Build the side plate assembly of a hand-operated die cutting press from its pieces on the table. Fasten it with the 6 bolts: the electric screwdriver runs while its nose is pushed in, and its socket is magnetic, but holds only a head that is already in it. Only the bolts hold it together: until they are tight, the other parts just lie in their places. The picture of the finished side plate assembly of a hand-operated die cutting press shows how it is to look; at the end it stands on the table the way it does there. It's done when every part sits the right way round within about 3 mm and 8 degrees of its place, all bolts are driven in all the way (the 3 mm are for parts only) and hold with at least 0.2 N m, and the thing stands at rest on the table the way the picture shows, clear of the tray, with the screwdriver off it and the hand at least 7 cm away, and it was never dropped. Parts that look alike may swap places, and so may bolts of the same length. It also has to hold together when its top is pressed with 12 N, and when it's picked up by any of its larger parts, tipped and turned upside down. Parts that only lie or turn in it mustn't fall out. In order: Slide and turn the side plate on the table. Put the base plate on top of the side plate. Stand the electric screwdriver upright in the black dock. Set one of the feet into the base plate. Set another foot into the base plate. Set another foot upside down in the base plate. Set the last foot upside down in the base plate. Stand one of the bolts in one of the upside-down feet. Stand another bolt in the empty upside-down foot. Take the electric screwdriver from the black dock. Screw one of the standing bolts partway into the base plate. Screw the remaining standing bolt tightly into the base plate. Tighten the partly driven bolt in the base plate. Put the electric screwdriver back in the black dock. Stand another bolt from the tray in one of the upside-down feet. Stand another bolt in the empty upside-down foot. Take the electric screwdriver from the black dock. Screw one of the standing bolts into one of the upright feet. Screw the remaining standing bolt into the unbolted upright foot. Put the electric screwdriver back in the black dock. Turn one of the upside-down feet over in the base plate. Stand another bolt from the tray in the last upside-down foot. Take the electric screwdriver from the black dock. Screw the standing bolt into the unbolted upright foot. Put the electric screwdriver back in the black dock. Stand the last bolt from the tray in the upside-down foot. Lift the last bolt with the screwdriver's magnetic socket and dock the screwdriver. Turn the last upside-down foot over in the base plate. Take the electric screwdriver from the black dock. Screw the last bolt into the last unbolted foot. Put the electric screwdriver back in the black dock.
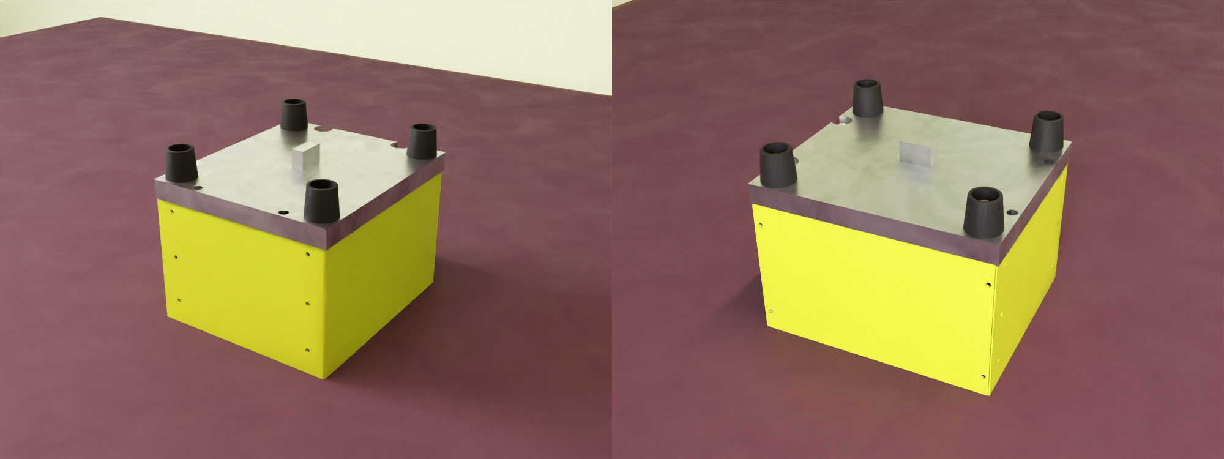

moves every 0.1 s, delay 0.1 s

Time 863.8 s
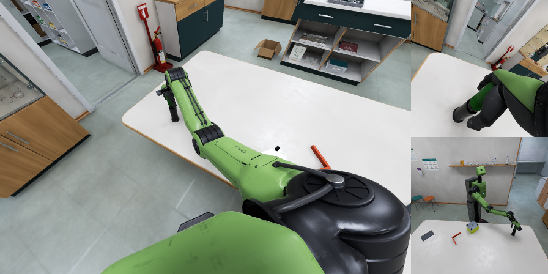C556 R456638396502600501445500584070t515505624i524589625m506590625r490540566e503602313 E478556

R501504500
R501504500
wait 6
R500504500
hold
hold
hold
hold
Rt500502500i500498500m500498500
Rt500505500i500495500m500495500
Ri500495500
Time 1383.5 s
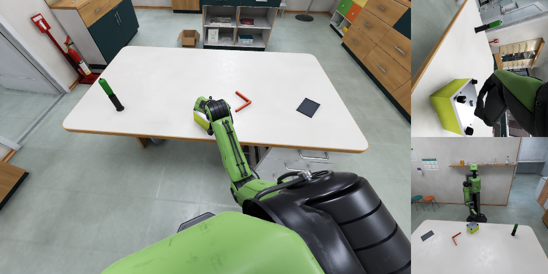C556 R504634378535574557415499553000t517540606i520551608m506544570r490541562e535632283 E478556

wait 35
Rt500500502i499502503m500500501
Rt501493510i498515514m499500516
Rt499470519i498533519m498515541r500500501
Rt499459516i503546512m497546551r500500503
Rt497460506i504533503m500554536r500500504
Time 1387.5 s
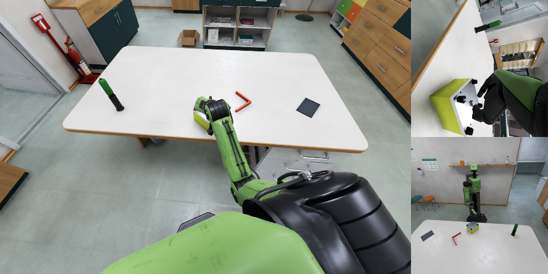C556 R504634378535574557415499553026t517521622i517576626m505549601r490541562e535632283 E478556

Rt499478499i505518498m502545513
Rt499488497i503509497m502522501
Ri502506498m501511499
hold
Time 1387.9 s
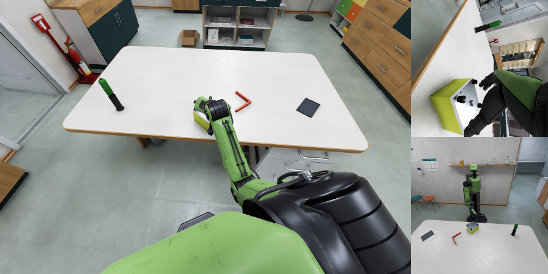C556 R504634378535574557415499553096t515490623i523604625m506603625r490541566e535632283 E478556

Rt500499500i501500500
Ri501500500m500501500
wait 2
Ri499500500
hold
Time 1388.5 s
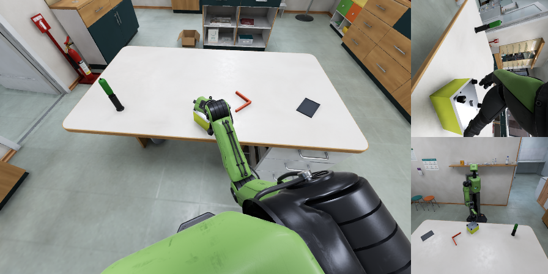C556 R504634378535574557415499553096t515488623i523606624m506607625r490541566e535632283 E478556

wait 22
Rt500501500i500499501m500498500
R498500502499501501500t500509501i500486501m500490500
R495499504498502503500t500512501i500484501m500487500
R490496509496504506500t500514501m500487500
R484492514494506509500t500505501i500501500m500498500
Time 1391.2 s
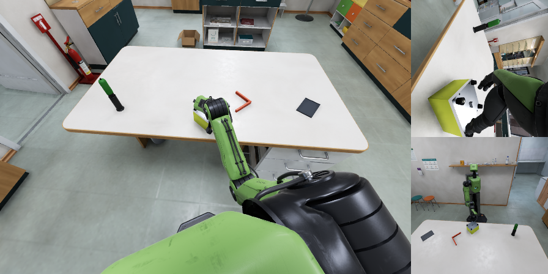C556 R503634380534576555417498555080t515498624i523591625m506595625r490541566e534632285 E478556

R479488517492508511500t500516501i500494501m500492500r500500498
R475485517491509512500t501527498i500486500m500486499r500500497
R473483516491509513500t501531496i499483499m500484498
R472481515491509513500t500489499i500505499m500503500r500500502
